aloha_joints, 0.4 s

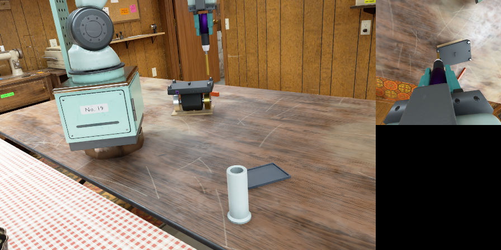R joints -26 19 13 110 -5 52 148, 347 225 318, 0 0 -100, -96 29 0, 35. Camera 243 -975 408, 0 94 -35, 99 -4 -10
[-0.450, 0.335, 0.221, 1.915, -0.088, 0.899, 2.576, 0.37]

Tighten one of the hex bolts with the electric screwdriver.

[-0.453, 0.348, 0.217, 1.928, -0.092, 0.873, 2.580, 0.00]
